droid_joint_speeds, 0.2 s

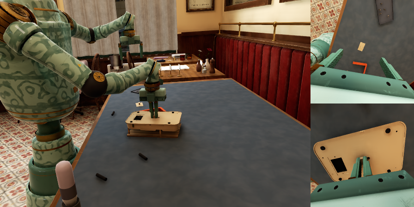R joints 51 5 -58 71 77 -115 13, 486 -29 75, 1 1 -100, 97 -24 1, 7. L joints 34 73 -19 116 131 -135 7, 380 417 284, 0 0 -100, 97 26 0, 110. Torso joints 372. Base. Camera 475 -1046 465, 2 95 -31, 100 -4 -6

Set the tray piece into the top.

[0.03, -0.03, 0.00, -0.08, -0.02, 0.03, -0.04, 1.00, 0.01, 0.00, -0.01, 0.00, 0.00, -0.01, 0.00, 0.00, 0.000, 0.000, 0.000, 0.00]
